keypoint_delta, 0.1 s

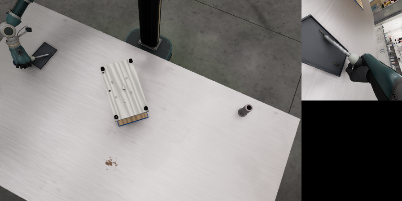R -697 1294 614, -34 92 -22, 68 7 -73, 0, tips 35 64 102, 20 38 67, 6 37 67, -9 33 62, -22 32 59. Base. Camera 1310, 1 95 31, 100 -1 0

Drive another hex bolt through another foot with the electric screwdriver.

R507502513495498502494498501t500501499i501506491m499507493r499508493l500510489 B500500500
